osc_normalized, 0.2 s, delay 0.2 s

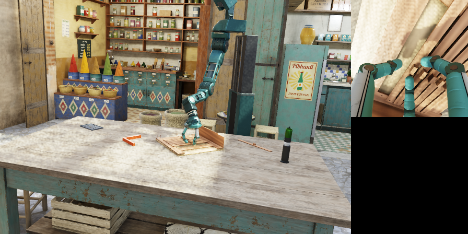R 340 395 35, 0 0 -100, 30 -95 0, 39, tips 0 -24 152, 29 16 152, -23 13 152. Base. Camera 796 2104 605, -19 -95 -23, -98 18 5

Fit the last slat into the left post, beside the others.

[0.000, 0.004, 0.055, 0.000, 0.000, 0.000, 0.50, 0.000, 0.000, 0.000, -0.036, -0.018, 0.000, 0.009, -0.003, 0.002, 0.000, 0.000, 0.000]
